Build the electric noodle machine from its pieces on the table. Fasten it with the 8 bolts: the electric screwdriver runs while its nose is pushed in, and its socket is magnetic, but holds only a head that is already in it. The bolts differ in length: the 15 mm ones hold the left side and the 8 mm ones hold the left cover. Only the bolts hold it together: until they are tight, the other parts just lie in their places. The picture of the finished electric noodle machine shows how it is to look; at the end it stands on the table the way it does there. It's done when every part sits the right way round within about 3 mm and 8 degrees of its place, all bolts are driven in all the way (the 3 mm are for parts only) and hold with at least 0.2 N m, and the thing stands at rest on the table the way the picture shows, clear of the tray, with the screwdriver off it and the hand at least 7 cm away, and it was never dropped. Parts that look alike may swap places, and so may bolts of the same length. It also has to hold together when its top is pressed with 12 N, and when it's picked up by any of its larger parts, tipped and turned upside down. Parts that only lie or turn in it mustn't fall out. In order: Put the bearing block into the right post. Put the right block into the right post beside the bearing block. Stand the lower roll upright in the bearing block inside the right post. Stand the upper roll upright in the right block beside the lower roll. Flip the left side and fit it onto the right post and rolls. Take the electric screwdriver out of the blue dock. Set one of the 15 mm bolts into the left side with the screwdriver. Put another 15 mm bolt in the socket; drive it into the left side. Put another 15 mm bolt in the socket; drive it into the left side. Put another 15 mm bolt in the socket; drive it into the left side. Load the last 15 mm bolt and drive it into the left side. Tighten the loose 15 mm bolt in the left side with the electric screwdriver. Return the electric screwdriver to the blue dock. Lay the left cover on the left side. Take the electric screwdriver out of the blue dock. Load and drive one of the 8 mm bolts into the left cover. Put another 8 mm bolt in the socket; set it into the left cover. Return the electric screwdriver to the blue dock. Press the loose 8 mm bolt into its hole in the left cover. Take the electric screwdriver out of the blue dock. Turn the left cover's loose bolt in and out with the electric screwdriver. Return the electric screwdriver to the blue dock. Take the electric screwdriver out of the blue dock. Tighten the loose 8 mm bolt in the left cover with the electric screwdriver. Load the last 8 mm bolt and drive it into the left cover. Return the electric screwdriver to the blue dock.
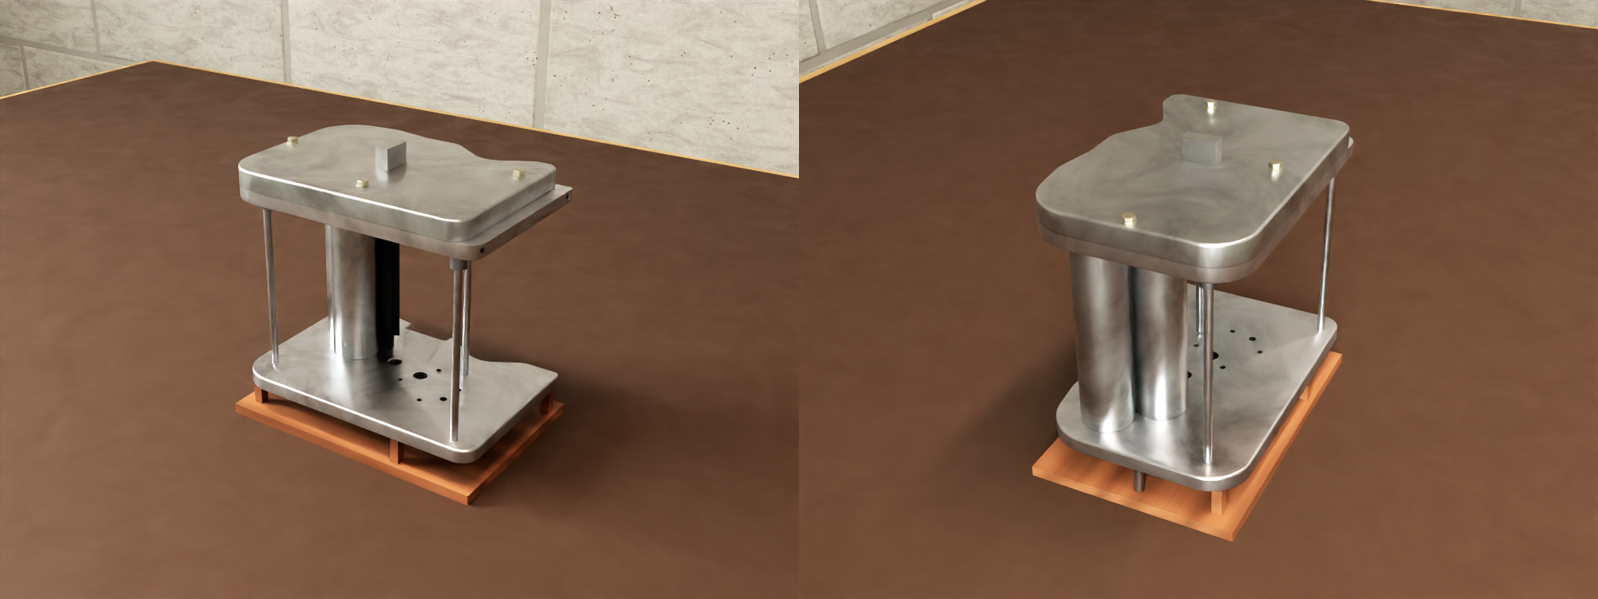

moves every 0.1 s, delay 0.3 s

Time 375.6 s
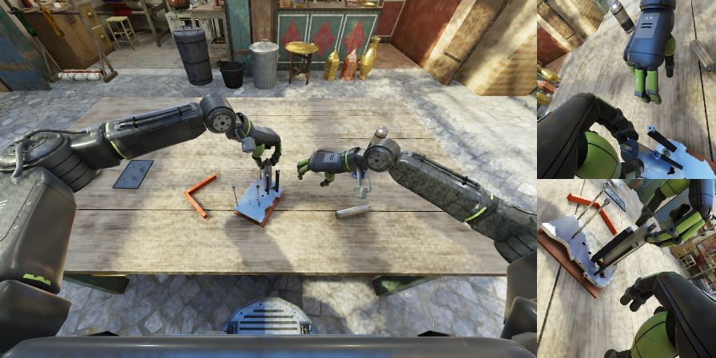C550 R535623348490596525409481536058t515510624i524583626m506583625r490540566l479539560e615583276 L500606351507600500414506450020t515477624i523442625m507441625r490457556l478458551e408561304 E500550

hold
Lt502474492
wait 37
Lt503474492
hold
hold
Lt502474492
hold
hold
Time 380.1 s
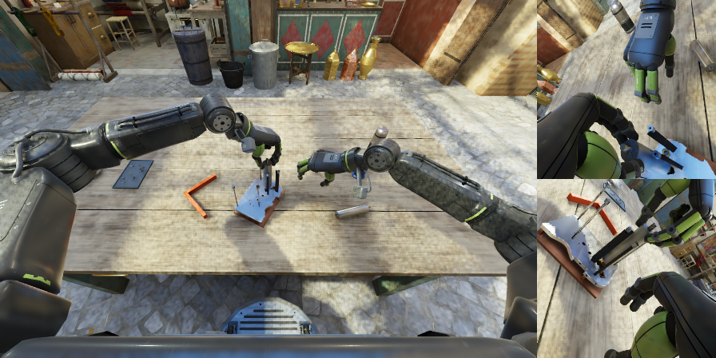C550 R535623348490596525409481536058t515510624i524583626m506583625r490540566l479539560e615583276 L500606351507600500414506450020t515477624i523442625m507441625r490457556l478458551e408561304 E500550

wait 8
Lt501474492
hold
Li498510496
hold
hold
hold
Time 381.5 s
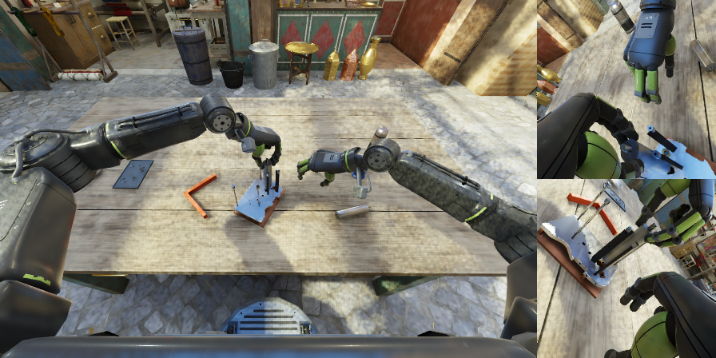C550 R535623348490596525409481536058t515510624i524583626m506583625r490540566l479539560e615583276 L500606351507600500414506450020t515477624i523442625m507441625r490457556l478458551e408561304 E500550

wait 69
Li498510497
hold
hold
hold
hold
hold
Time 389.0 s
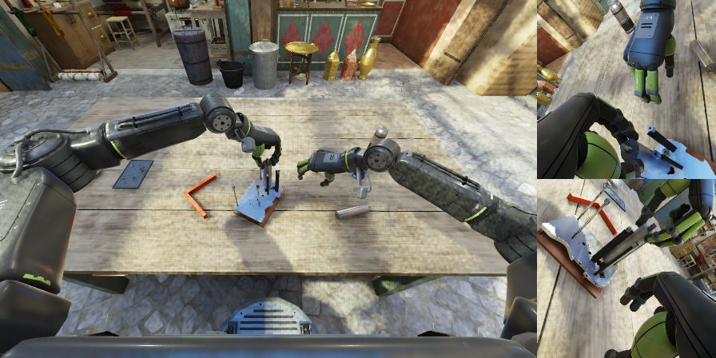C550 R535623348490596525409481536058t515510624i524583626m506583625r490540566l479539560e615583276 L500606351507600500414506450020t515477624i523442626m507441625r490457556l478458551e408561304 E500550

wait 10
L500497499500497500500
L499497498500492500500
L499497497500488500500
L499497498500486499500
L499497498501488499500
L498498497
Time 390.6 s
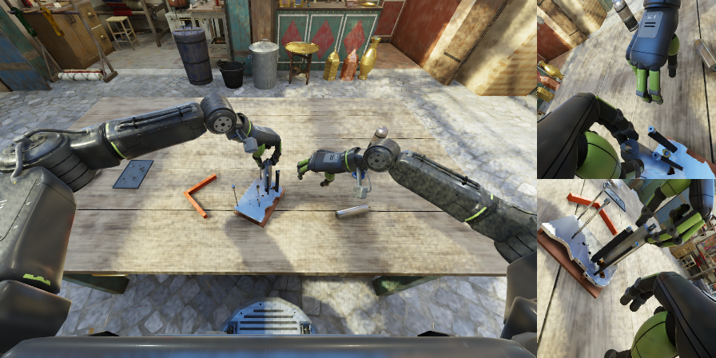C550 R535623348490596525409481536058t515510624i524583626m506583625r490540566l479539560e615583276 L500606351507600500418506443020t515477624i523442626m507441625r490457556l478458551e408561304 E500550

L498498497500498501500
L499499497
L499499498
L499499498
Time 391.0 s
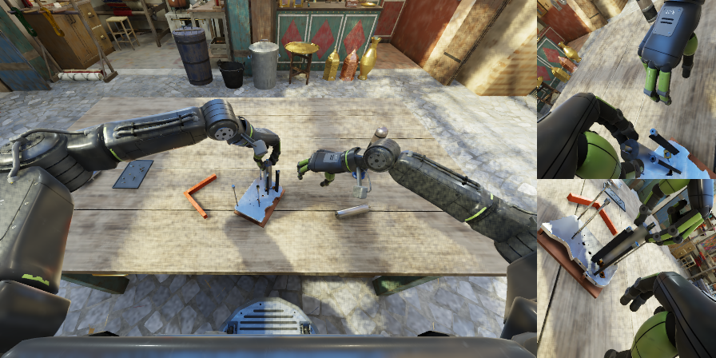C550 R535623348490596525409481536058t515510624i524583626m506583625r490540566l479539560e615583276 L499606351508600502426507433020t515477624i523442626m507441625r490457556l478458551e407561304 E500550

hold
L498499499
L498499499499500499500
hold
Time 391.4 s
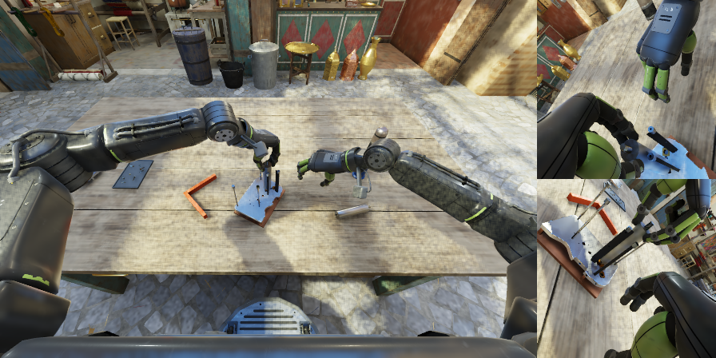C550 R535623348490596525409481536058t515510624i524583626m506583625r490540566l479539560e615583276 L499607350507600502426506433020t515477624i523442626m507441625r490457556l478458551e407561304 E500550

L499497499500500500500
hold
hold
hold
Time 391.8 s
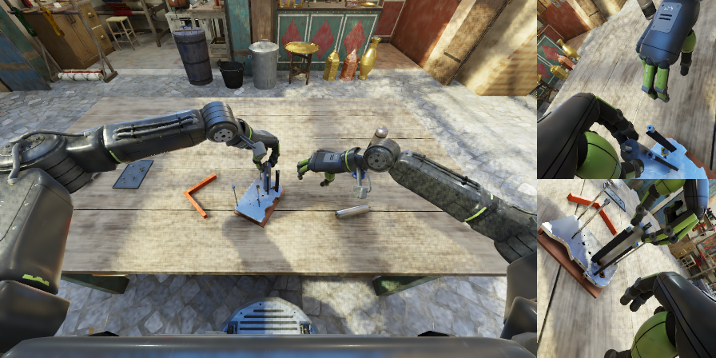C550 R535623348490596525409481536058t515510624i524583626m506583625r490540566l479539560e615583276 L499607350508600501426506433020t515477624i523442626m507441625r490457556l478458551e407561304 E500550

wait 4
L499498498499500500500
hold
hold
L499498499500500501500
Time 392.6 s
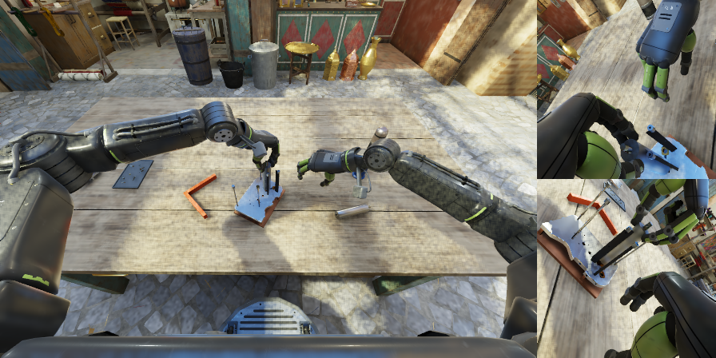C550 R535623348490596525409481536058t515510624i524583626m506583625r490540566l479539560e615583276 L499607350507600501426506433020t515477624i523442626m507441625r490457556l478458551e407561304 E500550

L499498499501500501500e501496501
L499497498502500501500t502475492i499512496m498515493
L499496498502500501500
Li498511496
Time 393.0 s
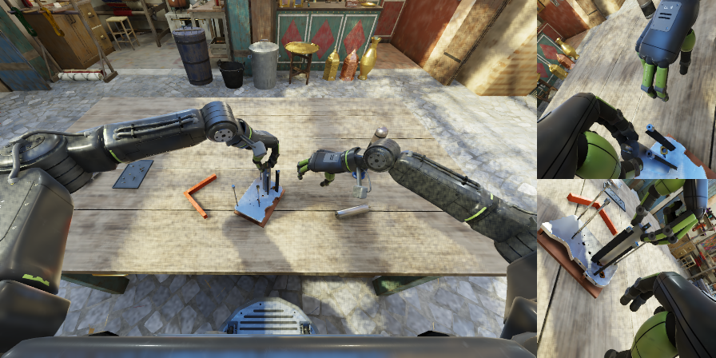C550 R535623348490596525409481536058t515510624i524583626m506583625r490540566l479539560e615583276 L499608350507600500426505433017t515474624i523443626m507442625r490457556l479458551e407561304 E500550

L499497499498500500500m501515493
L499497500497500499500
L500498500
L500498498500500499500
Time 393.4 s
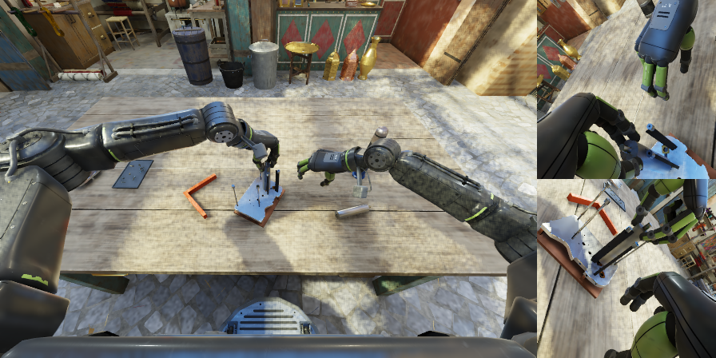C550 R535623348490596525409481536058t515510624i524583626m506583625r490540566l479539560e615583276 L499607350505600502426506433016t515474624i525444626m504442625r490457556l479458551e407560304 E500550

L500497498501500499500
hold
L499497499499500500500
L499497499498500500500
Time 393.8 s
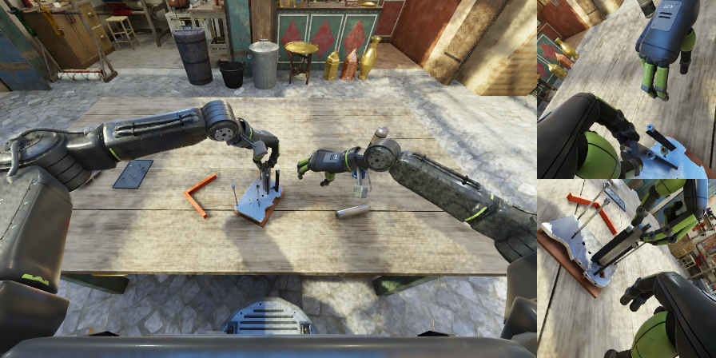C550 R535623348490596525409481536058t515510624i524583626m506583625r490540566l479539560e615583276 L499607350507600500426505433017t515474624i524444626m507441626r490457556l479458551e407560304 E500550

L500497499498500499500
L501497499t503475492
L500497499500500499500
hold
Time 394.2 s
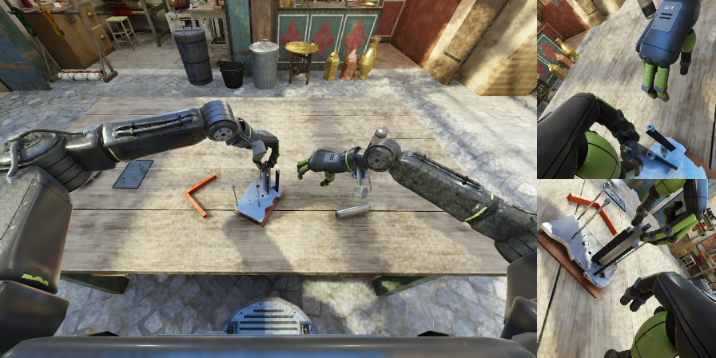C550 R535623348490596525409481536058t515510624i524583626m506583625r490540566l479539560e615583276 L499607350508600499426505433017t515474624i524444626m508441626r490457556l479458551e407560304 E500550

L499497499500500501500
L499497498
L499497498501500501500
L498498498502500501500
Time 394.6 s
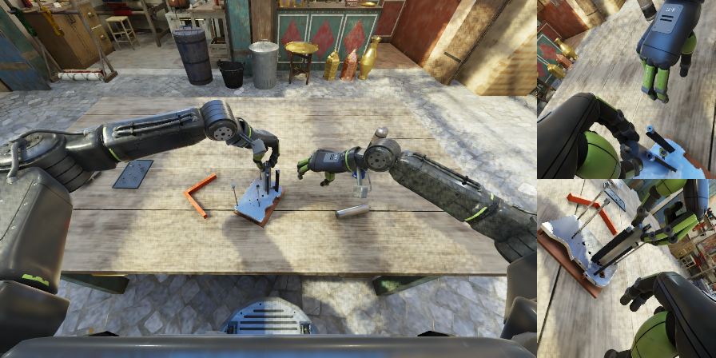C550 R535623348490596525409481536058t515510624i524583626m506583625r490540566l479539560e615583276 L499607350509600499426505433017t515474624i524444626m508442626r490457556l479458551e407561304 E500550

hold
L499498498t504475492
Lm498516491
hold
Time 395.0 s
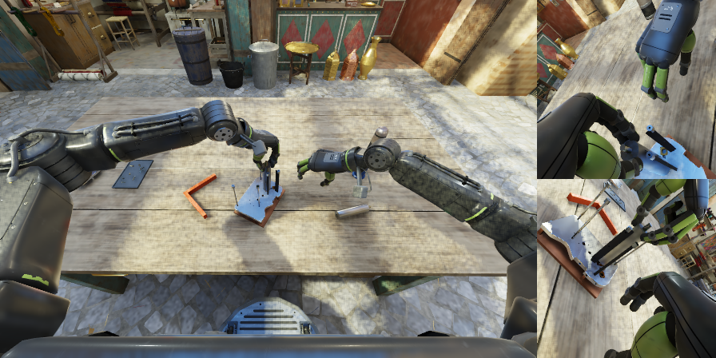C550 R535623348490596525409481536058t515510624i524583626m506583625r490540566l479539560e615583276 L499607350507600500426505433017t515474624i524444626m508441626r490457556l479458551e407560304 E500550

hold
hold
hold
hold
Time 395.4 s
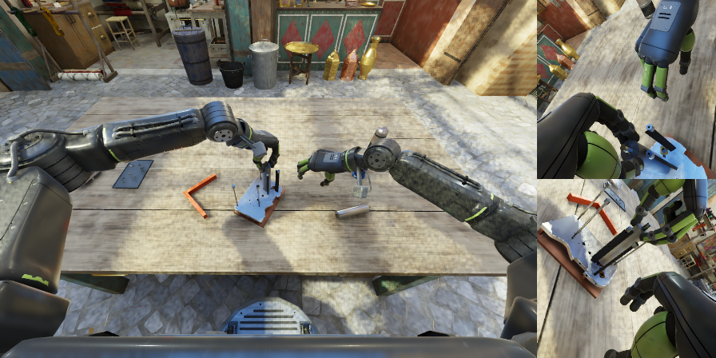C550 R535623348490596525409481536058t515510624i524583626m506583625r490540566l479539560e615583276 L499607350507600500426505433017t516475624i524444626m509442626r490457556l479458551e407560304 E500550

hold
hold
Lm496517491
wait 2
Lt503474492i498509496
hold
Li498509497
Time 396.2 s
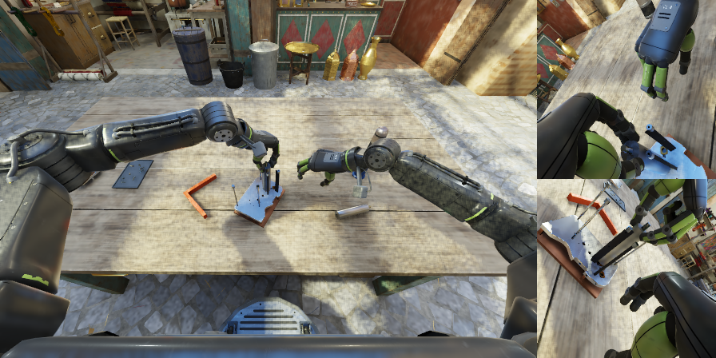C550 R535623348490596525409481536058t515510624i524583626m506583625r490540566l479539560e615583276 L499607350507600500426505433017t516475624i524445625m510442626r490457556l479458551e407560304 E500550

Li498508497
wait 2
Lm495517491
Lt504473492
hold
Lm495518490
hold
Lt502474492m498517491
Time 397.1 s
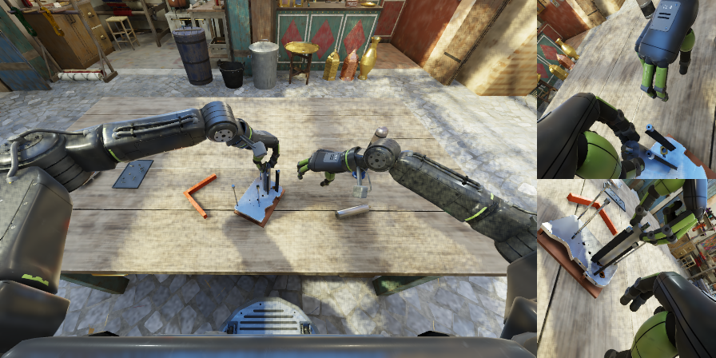C550 R535623348490596525409481536058t515510624i524583626m506583625r490540566l479539560e615583276 L499607350507600500426505433017t517475625i524444625m510442626r490457556l479458551e407560304 E500550

Lt498478492i498509497m505512494
Lt495478492m503514492
Lt494477492i498508497m498517491
L499501499500500500500t498489496i498508497m500505499
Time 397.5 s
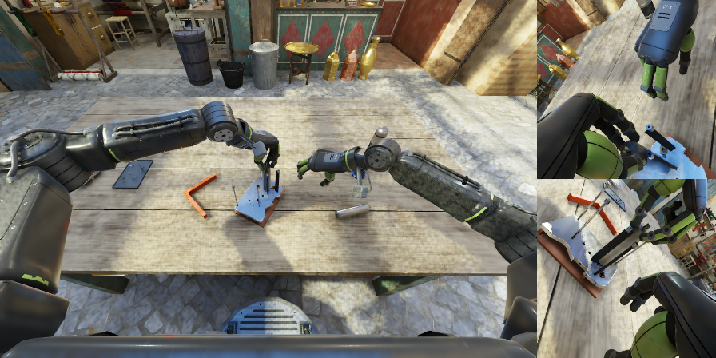C550 R535623348490596525409481536058t515510624i524583626m506583625r490540566l479539560e615583276 L499607350507600500426505433014t522472624i524445625m507442626r490457556l479458551e407560304 E500550

hold
Lt500491497i498509497
Lt500489497i497510497m500503500
Lt500489496i497510496
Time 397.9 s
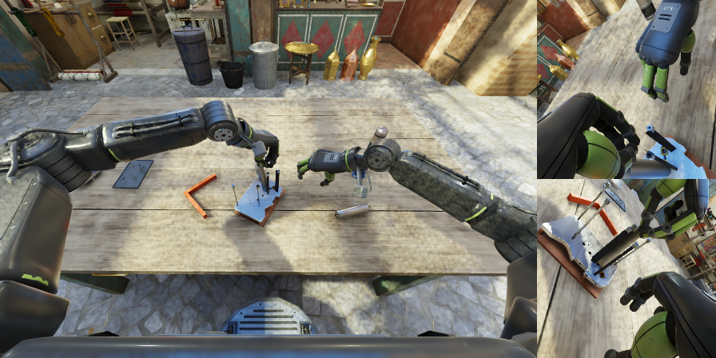C550 R535623348490596525409481536058t515510624i524583626m506583625r490540566l479539560e615583276 L499607350507600500426506433000t517457620i523449624m505456620r490457556l479458551e407560304 E500550

L499499498t500488495i497511496m500503499
Lt500487495
hold
hold
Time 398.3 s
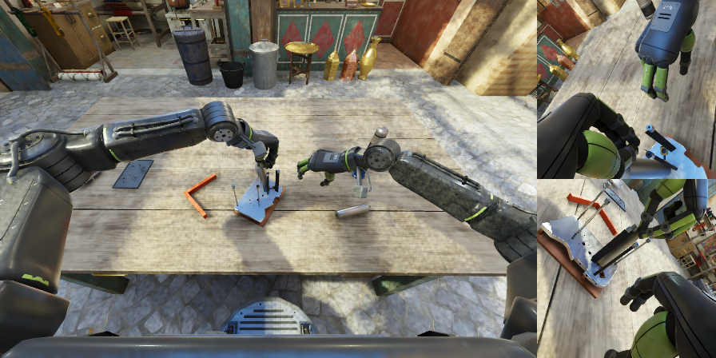C550 R535623348490596525409481536058t515510624i524583626m506583625r490540566l479539560e615583276 L499607350507600500426505433000t517458621i522450625m505457621r490457556l479458551e407561304 E500550

Lt501486494
hold
hold
hold
hold
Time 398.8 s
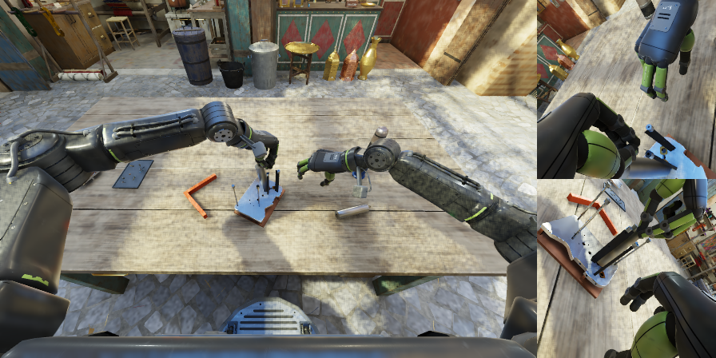C550 R535623348490596525409481536058t515510624i524583626m506583625r490540566l479539560e615583276 L499607350507600500426505433000t517457622i523450625m506457621r490457556l479458551e407561304 E500550

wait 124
Lt500490496i498508496m500499500
Lt499504500i501494500m501486503r500500503l500501501
Lt498520503i502479501m501472505r500504506l501502506
Lt498527503i501479500m502470504r500503509l500502507
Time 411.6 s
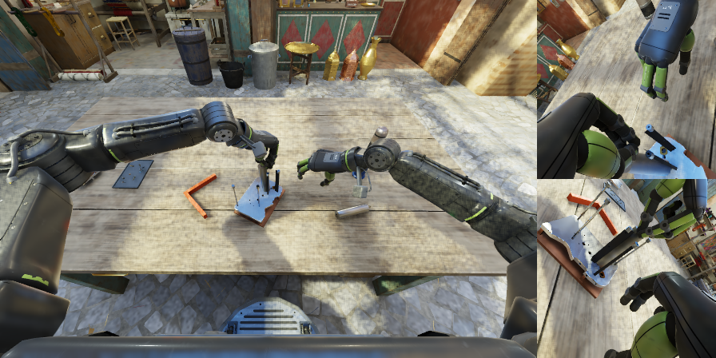C550 R535623348490596525409481536058t515510624i524583626m506583625r490540566l479539560e615583276 L499607350507600500426505433000t517457622i523450625m506457621r490457556l479458551e407561304 E500550

Li500481500m500479502l500501507
Li499490499m499489499r500500502l500500502
Lm499496500r500500502l500500502
Lt500501500
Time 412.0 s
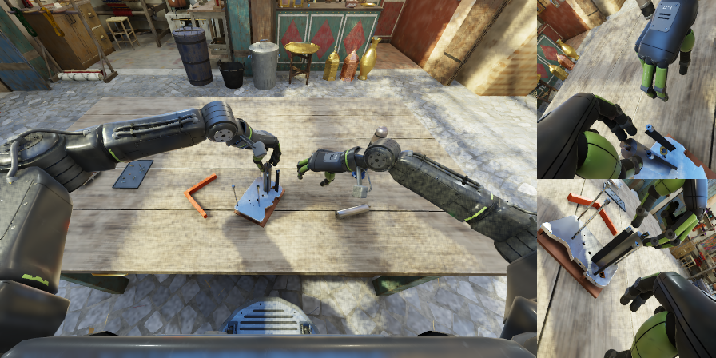C550 R535623348490596525409481536058t515510624i524583626m506583625r490540566l479539560e615583276 L499607350507600500426505433033t515477624i524430626m507429626r490460563l479461557e407561304 E500550

Li500499500l500500501
hold
hold
hold
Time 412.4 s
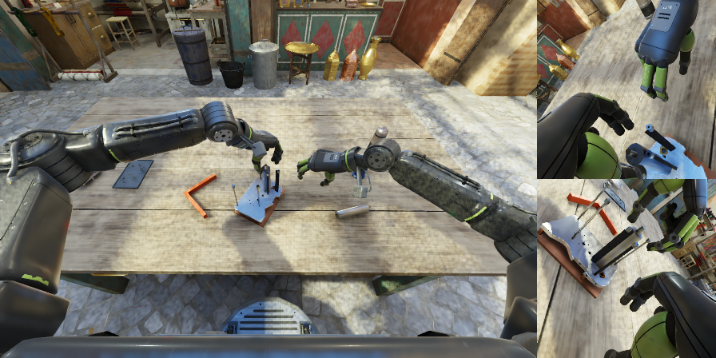C550 R535623348490596525409481536058t515510624i524583626m506583625r490540566l479539560e615583276 L499607350507600500426505433046t515484624i523423625m506422626r490460566l479461560e407561304 E500550

hold
L500498500
L500496500
L500494500
L498492499
L496490499
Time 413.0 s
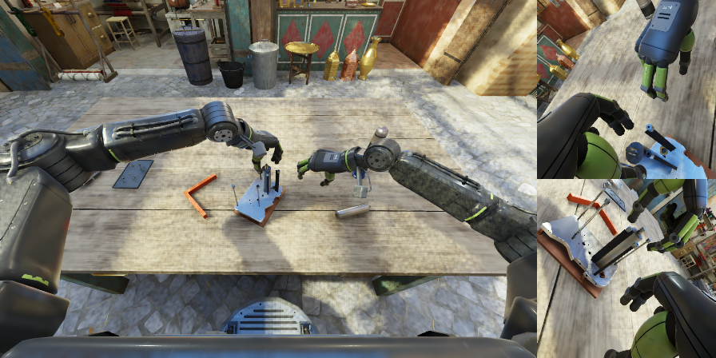C550 R535623348490596525409481536058t515510624i524583626m506583625r490540566l479539560e615583276 L499607350507600500426505433046t515484624i523423625m506422626r490460566l479461560e407561304 E500550

L495489500
L495490501
L496492500
L497494500
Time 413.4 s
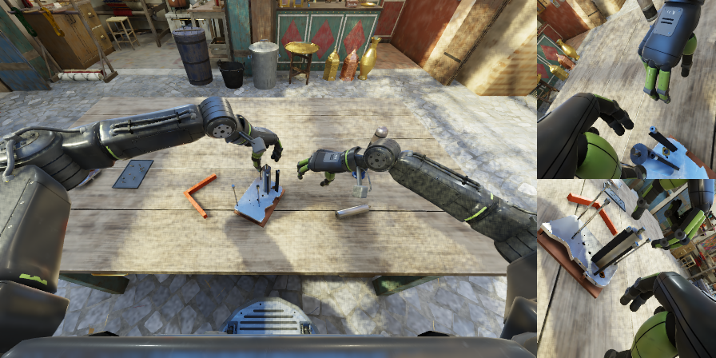C550 R535623348490596525409481536058t515510624i524583626m506583625r490540566l479539560e615583276 L498605350507600500426505433046t515484624i523423625m506422626r490460566l479461560e407559304 E500550

L499496499
hold
L500498499
hold
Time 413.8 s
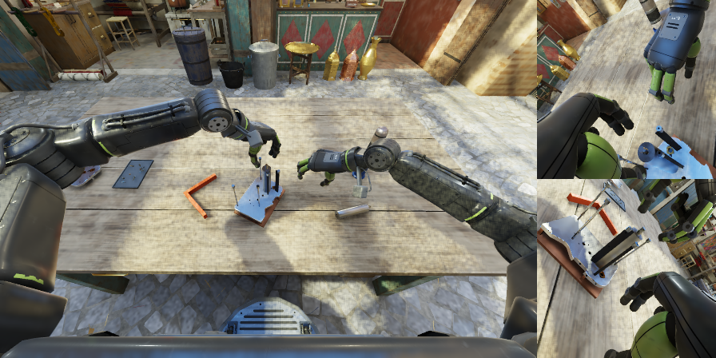C550 R535623348490596525409481536058t515510624i524583626m506583625r490540566l479539560e615583276 L497601351507600500426505433046t515484624i523423625m506422626r490460566l479461560e406558303 E500550

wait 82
R502499498500501500500t500504500i500499500m500499500
R507498496499504500500t500514499i499494499m500494499r500500498l500500498
R515497494498507500500t501526496i499488499m500488498r500500497l500500497
R523496491497511499500t502530493i499484498m500484497r500500497l501500497
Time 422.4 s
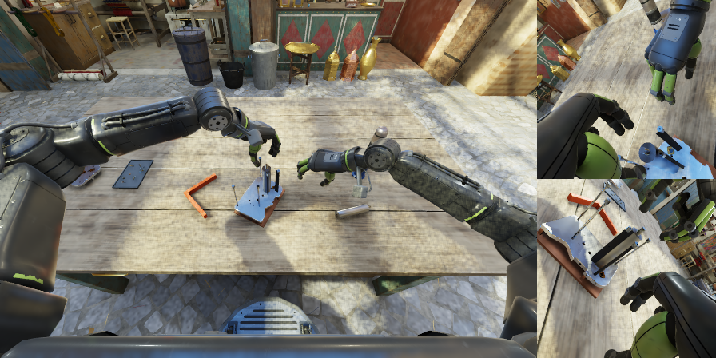C550 R535623348490596525409481536058t515510624i524583626m506583625r490540566l479539560e615583276 L497601351507600500426505433046t515484624i523423625m506422626r490460566l479461560e406558303 E500550

R532496489496515499500t500491501i500502500m500503501r500500502l500500502
R538495487495519499500t499481503r500500502l500500502
R541495486494520499500r500500502
R541493486494520499500r500500501l500500501
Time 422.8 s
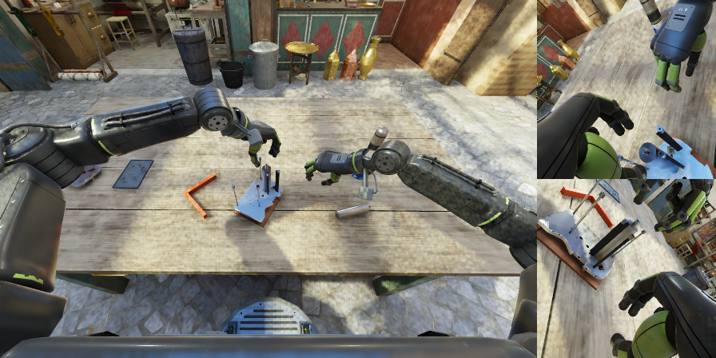C550 R543618345493597523413483546023t516533621i523572625m506571623r490540563l479539557e620577271 L498597350507600500426505433046t515484624i523423625m506422626r490460566l479461560e407554303 E500550

R541493486494520500500
R541494486494521500500
R543495485494521501500
R545497484494520501500
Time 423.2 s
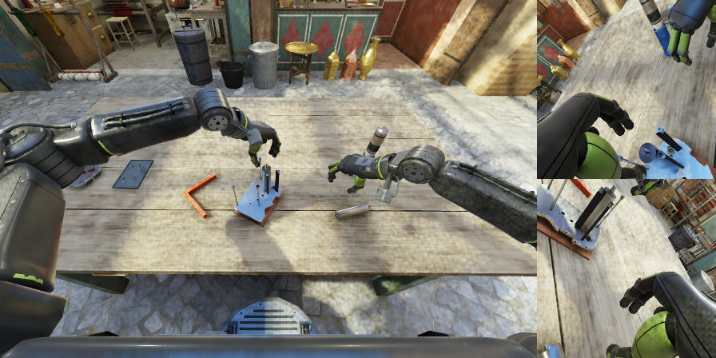C550 R559621341500599516430489570049t515515624i523579625m506580625r490540566l479539559e626574260 L497601351507600500426505433046t515484624i523423625m506422626r490460566l479461560e406558303 E500550

R542497485495519501500
R534497487495517501500
R525496490496513501500
R518496493497509500500
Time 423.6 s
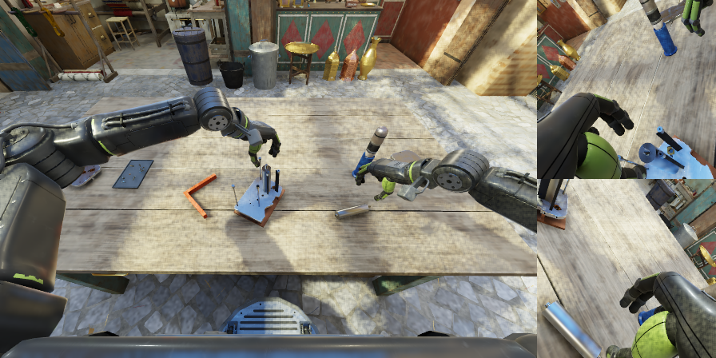C550 R578619334502600507454495589050t515515624i523579625m506580625r490540566l479539560e632565247 L497601351507600500426505433046t515484624i523423625m506422626r490460566l479461560e406558304 E500550

R510497496499505500500
hold
R500499498
hold
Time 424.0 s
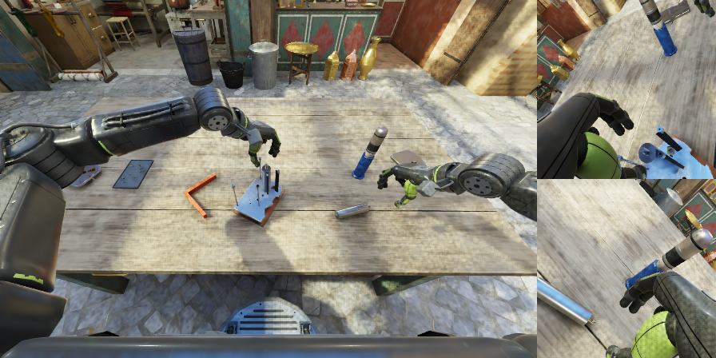C550 R590618330501600501473499596050t515515624i523579625m506580625r490540566l479539560e633558240 L497601351507600500426505433046t515484624i523423625m506422626r490460566l479461560e406558304 E500550

hold
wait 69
R497500500
R492502500
R485507499
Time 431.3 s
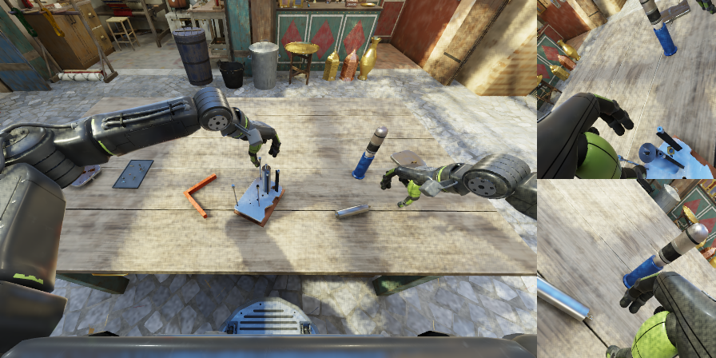C550 R591618330501600501475499597050t515515624i523579625m506580625r490540566l479539560e633557239 L497601351507600500426505433046t515484624i523423625m506422626r490460566l479461560e406558304 E500550

R477511499499500500500
R471516499
R466519499
R467521499
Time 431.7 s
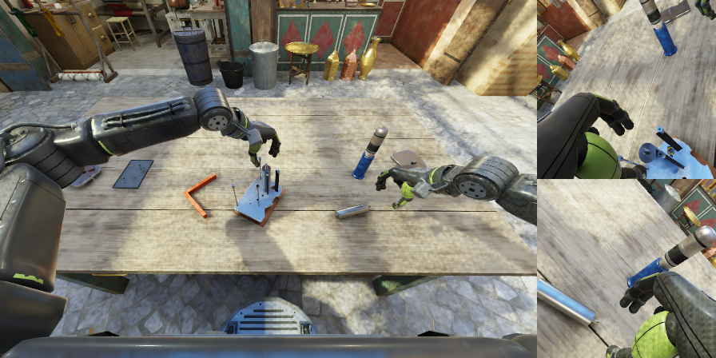C550 R587620330501600501475500597050t515515624i523579625m506580625r490540566l479539560e633559241 L497601351507600500426505433046t515484624i523423625m506422626r490460566l479461560e406558304 E500550

R471520500
R479518501
R486515501e495511511
R493514500
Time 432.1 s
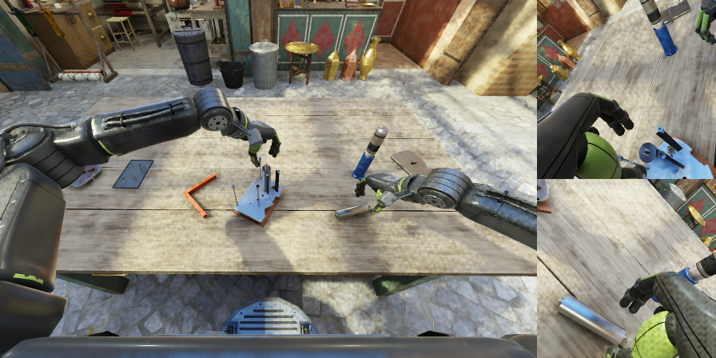C550 R573629330500600500475500597050t515515624i523579625m506580625r490540566l479539560e631568249 L497601351507600500426505433046t515484624i523423625m506422626r490460566l479461560e406558304 E500550

R497513499
R499512498
R499510498
R499507499
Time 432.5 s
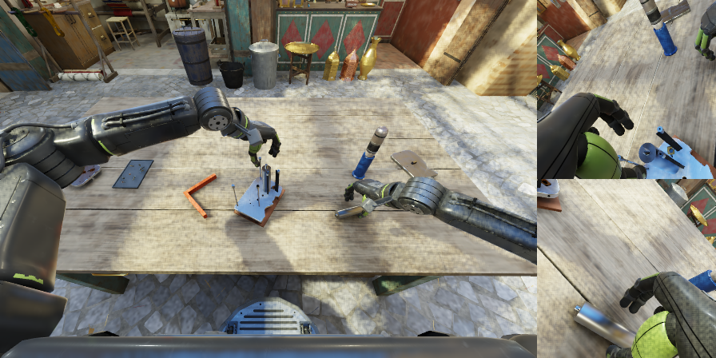C550 R569636330501600500475500597050t515515624i523579625m506580625r490540566l479539560e629574253 L497601351507600500426505433046t515484624i523423625m506422626r490460566l479461560e406558304 E500550

R499504499
R499501499
hold
R499499499
